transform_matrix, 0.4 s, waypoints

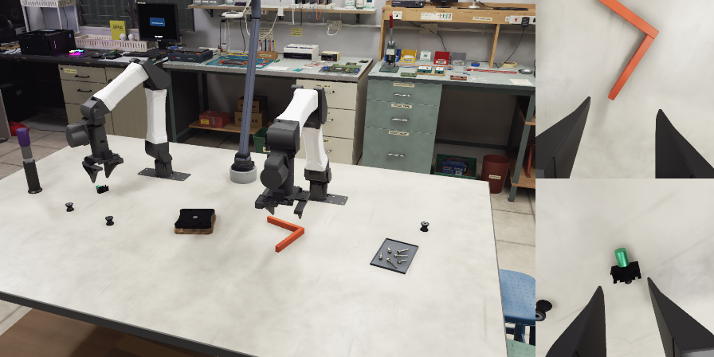R 262 -434 55, 3 8 -100, -92 38 0, 51. L 397 293 109, -3 -1 -100, -4 100 -1, 75. Camera 1578 656 777, -86 -30 -41, -33 94 -1
right matrix: -0.382 -0.924 0.029 0.262 -0.920 0.383 0.080 -0.434 -0.085 0.004 -0.996 0.055; gripper: 0.051
left matrix: -0.999 -0.041 -0.031 0.397 -0.041 0.999 -0.011 0.293 0.032 -0.009 -0.999 0.109; gripper: 0.075

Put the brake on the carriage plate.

right matrix: -0.365 -0.931 0.026 0.260 -0.927 0.366 0.080 -0.428 -0.084 0.005 -0.996 0.020
